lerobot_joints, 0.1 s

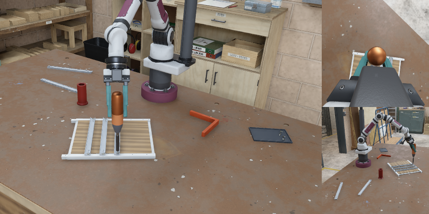R joints -11 33 92 16 38 -58, 512 153 173, 35 31 -88, 64 -76 -1, 36. Camera 1260 739 690, -77 -44 -46, -52 85 6
{"j1.pos": -10.5, "j2.pos": 32.9, "j3.pos": 92.5, "j4.pos": 15.9, "j5.pos": 38.2, "j6.pos": -58.5, "grip.pos": 46}

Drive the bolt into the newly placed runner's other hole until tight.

{"j1.pos": -10.5, "j2.pos": 33.1, "j3.pos": 92.8, "j4.pos": 16.5, "j5.pos": 37.7, "j6.pos": -58.9, "grip.pos": 33}
